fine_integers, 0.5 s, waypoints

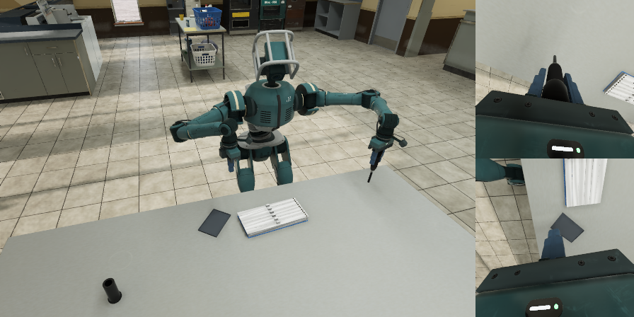R 398 -323 251, 1 3 -100, 98 18 2, 0. L 507 352 237, 0 0 -100, 24 -97 0, 35. Base. Camera 1366 -572 999, -79 23 -57, 28 96 0
39838,-32323,25111,-20082,-23989,-495,0,50699,35159,23749,31168,3844,4,3463,0,0,0

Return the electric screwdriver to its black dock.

38850,-33563,26249,-20067,-24186,42,0,47709,54494,26479,29650,10301,6,0,-10,-21,2
